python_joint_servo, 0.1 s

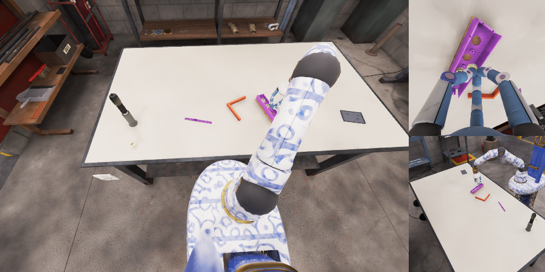R joints 28 48 -9 74 16 71 -150, 514 -252 74, -8 24 -97, -30 92 25, 0, tips 0 -8 146, 7 4 147, -7 4 146. Torso joints 455. Base. Camera 5 147 701, 48 -2 -88, -5 -100 0
arm.servo_j([0.490, 0.836, -0.157, 1.291, 0.286, 1.247, -2.618])
arm.gripper.move(0.000)
arm.move_thumb(0.000, -0.008, 0.146)
arm.move_index(0.007, 0.004, 0.147)
arm.move_middle(-0.007, 0.004, 0.146)
torso.move(0.455)
base.move(0.000, 0.000, 0.000)

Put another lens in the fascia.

arm.servo_j([0.497, 0.852, -0.158, 1.273, 0.288, 1.244, -2.624])
arm.move_thumb(0.000, -0.002, 0.143)
arm.move_index(0.001, -0.001, 0.143)
arm.move_middle(-0.003, 0.000, 0.143)
